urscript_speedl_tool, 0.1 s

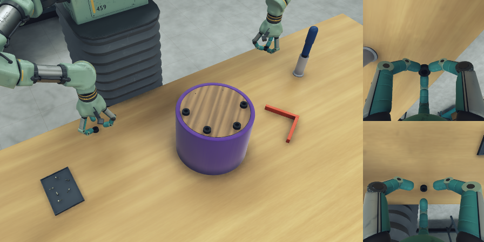R -293 900 748, 0 100 0, -100 0 -1, 43, tips 0 -30 133, 26 15 133, -25 15 133. L 377 908 1194, 0 100 0, -100 0 -1, 20, tips 0 20 131, 15 -6 132, -16 -7 131. Base. Camera 973, 0 76 65, 100 0 0

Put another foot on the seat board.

speedl(in_tool([0.000, 0.000, 0.000, 0.00, 0.00, 0.00]), a=5) # right
rq_move(177) # right
set_thumb([0.000, 0.000, 0.000]) # right
set_index([0.000, 0.000, 0.000]) # right
set_middle([0.000, 0.000, 0.000]) # right
speedl(in_tool([0.003, 0.002, -0.098, 0.00, 0.00, 0.00]), a=5) # left
rq_move(247) # left
set_thumb([0.000, 0.000, 0.000]) # left
set_index([0.000, 0.000, 0.000]) # left
set_middle([0.000, 0.000, 0.000]) # left
set_base([0.000, 0.000, 0.00])
